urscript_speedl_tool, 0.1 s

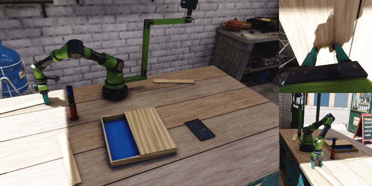R -540 738 1017, 1 100 0, 50 0 -87, 59. Camera 751, 3 55 84, 100 -5 0

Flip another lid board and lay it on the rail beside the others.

speedl(in_tool([0.000, 0.000, 0.000, 0.00, 0.00, 0.00]), a=5)
rq_move(102)
